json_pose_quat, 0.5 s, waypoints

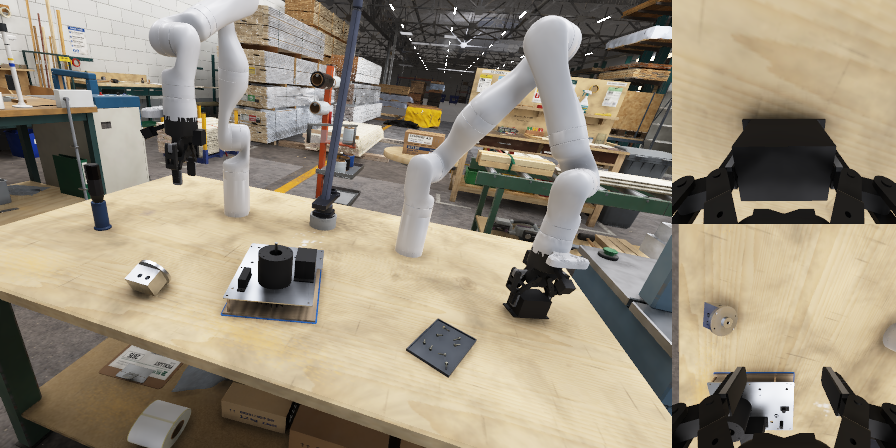R 406 -263 241, 0 0 -100, -96 -28 0, 80. L 279 650 42, 0 0 -100, 33 -94 0, 74. Camera 1110 328 501, -89 -22 -39, -28 95 10
{"right": {"position": [0.406, -0.263, 0.241], "rotation": [0.002, 0.799, -0.601, 0.000], "gripper": 0.080}, "left": {"position": [0.279, 0.650, 0.042], "rotation": [0.001, 0.986, 0.168, -0.001], "gripper": 0.074}}

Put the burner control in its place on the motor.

{"right": {"rotation": [0.003, 0.798, -0.602, 0.000]}, "left": {"position": [0.286, 0.625, 0.089], "rotation": [-0.051, 0.982, 0.168, -0.073], "gripper": 0.064}}
